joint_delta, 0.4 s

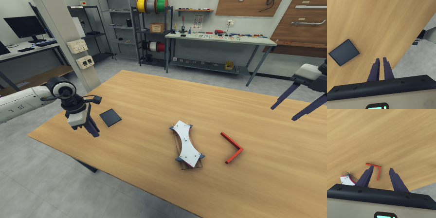R joints 91 72 -72 84 -91 105 65, 458 -485 267, 4 2 -100, -80 -60 -5, 60. L joints 74 61 -78 100 -98 89 -32, 459 332 119, 0 0 -100, -94 -34 0, 14. Torso joints 362. Base. Head 0 44. Camera 152 0 576, 72 0 -69, 0 -100 0

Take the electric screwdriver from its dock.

R501606519488497528395500 B500500500
